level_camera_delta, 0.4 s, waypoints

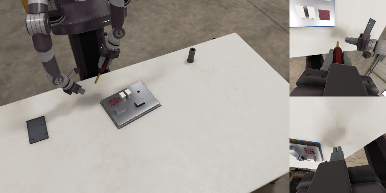R -340 1125 895, 39 87 30, -79 15 59, 2. L -207 980 960, -41 89 -20, -81 -46 -37, 30. Base. Camera 1193, 1 79 61, 100 -2 0

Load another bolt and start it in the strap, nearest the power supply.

R541501529511552509498 L501499500500500500470 B500500500
